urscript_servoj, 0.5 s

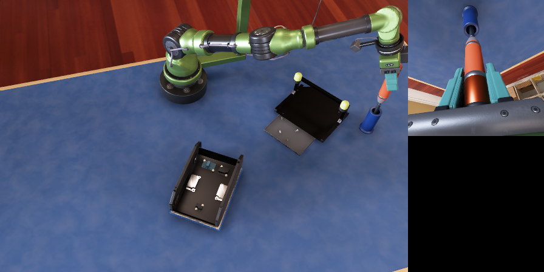R joints -37 65 82 41 -105 98 -10, 338 552 231, 21 34 -92, -85 53 0, 34. Camera 962 -178 1086, -55 15 -82, 26 97 0
servoj([-0.6386, 1.1288, 1.4349, 0.7185, -1.8408, 1.7144, -0.1702])
rq_move(162)

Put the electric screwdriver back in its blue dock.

servoj([-0.6977, 1.1955, 1.3818, 0.6237, -1.8289, 1.7091, -0.2183])
rq_move(255)
